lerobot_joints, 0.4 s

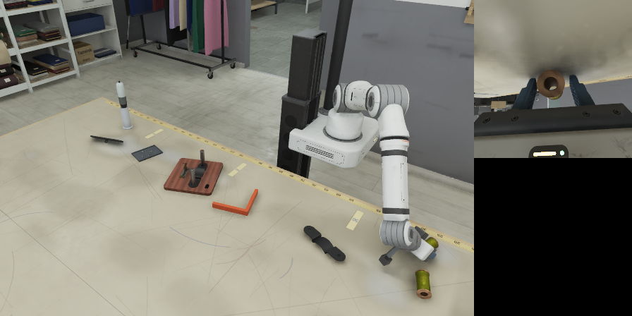R joints 56 62 77 43 76 -145, 493 -379 16, 33 68 -65, -90 43 -1, 54. Torso joints 455. Base. Camera 473 -1322 844, -49 67 -55, 80 60 0
{"j1.pos": 55.8, "j2.pos": 62.2, "j3.pos": 77.0, "j4.pos": 42.7, "j5.pos": 76.2, "j6.pos": -145.1, "grip.pos": 49, "t1.pos": 455.0, "forward.pos": 0.0, "left.pos": 0.0, "turn_left.pos": 0.0}

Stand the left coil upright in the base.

{"j1.pos": 55.8, "j2.pos": 62.4, "j3.pos": 76.8, "j4.pos": 42.8, "j5.pos": 76.2, "j6.pos": -145.1, "grip.pos": 0, "t1.pos": 455.0, "forward.pos": 0.0, "left.pos": 0.0, "turn_left.pos": 0.0}
